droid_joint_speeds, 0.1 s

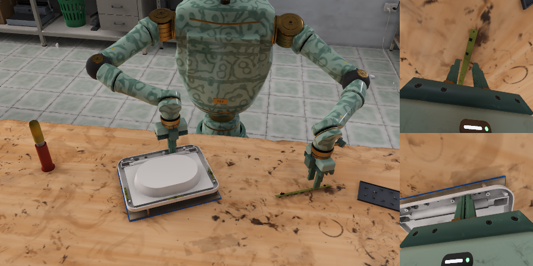R joints 85 41 -99 114 100 -94 -101, 418 -157 52, -1 0 -100, -44 90 0, 1. L joints 65 54 -67 89 102 -102 -4, 514 349 44, 0 0 -100, 93 37 0, 29. Torso joints 280. Base. Camera 1470 75 937, -79 -10 -60, -12 99 0

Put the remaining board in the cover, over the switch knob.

[0.01, -0.02, 0.00, 0.01, 0.01, -0.01, 0.03, 0.95, 0.00, 0.00, 0.00, 0.00, 0.00, 0.00, 0.00, 0.74, 0.000, 0.000, 0.000, 0.00]
